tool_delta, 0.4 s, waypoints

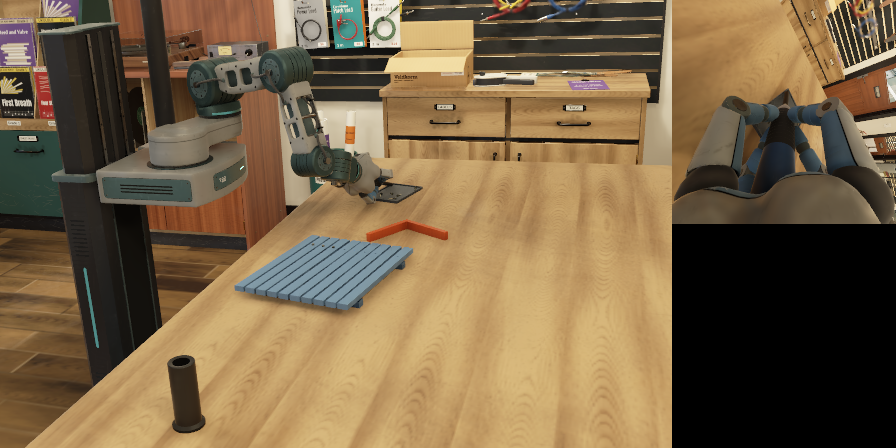R 68 583 2050, 36 39 85, 93 -22 -29, 24, tips 0 -22 155, 20 0 155, 0 21 155, -22 0 156. Base. Camera 1400, -2 32 95, 100 5 0

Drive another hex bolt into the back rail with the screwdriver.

R500499500501499448486t499518491i473501484m494467478r535501476 B500500500
